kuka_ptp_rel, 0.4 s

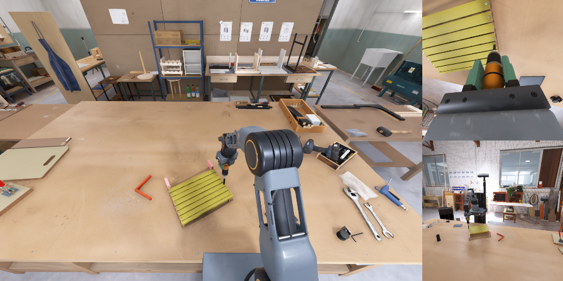R joints -10 36 96 5 39 158, 568 100 998, 15 8 -99, 48 -88 0, 35. Torso joints 583. Base. Camera 26 168 1620, 76 1 -65, 1 -100 0

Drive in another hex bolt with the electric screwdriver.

PTP_REL {A1 -0.66, A2 1.18, A3 -3.72, A4 -0.38, A5 2.52, A6 0.54}
GRIP(24.4)
